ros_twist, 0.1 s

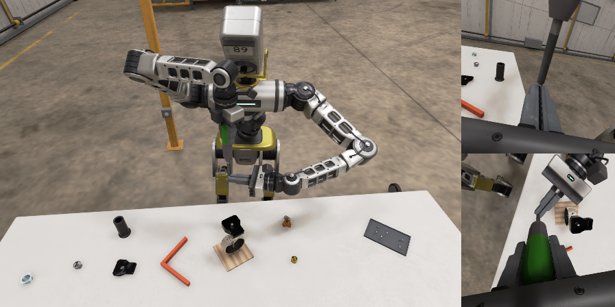R 349 -49 423, 1 0 -100, 74 67 1, 30. L 352 -40 242, -17 -98 -9, -99 17 0, 2. Base. Camera 1024 25 944, -75 -7 -65, -7 100 -3

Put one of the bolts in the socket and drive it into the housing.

right_twist: {linear: {x: 0.003, y: -0.002, z: -0.016}, angular: {x: 0.00, y: 0.00, z: 0.00}}
right_gripper: {position: 0.001}
left_twist: {linear: {x: 0.000, y: 0.000, z: 0.000}, angular: {x: 0.00, y: 0.00, z: 0.00}}
left_gripper: {position: 0.000}
cmd_vel: {linear: {x: 0.000, y: 0.000}, angular: {z: 0.00}}
